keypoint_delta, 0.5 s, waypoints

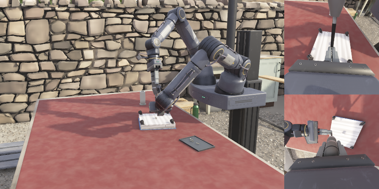R 68 290 1470, 4 94 -35, -32 34 88, 36. L 75 436 1404, -11 51 85, 99 1 13, 2. Base. Camera 531, 0 24 97, 100 2 0

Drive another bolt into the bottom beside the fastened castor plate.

R500500500488512531511487468 L500501500507500501492500499 B500500500
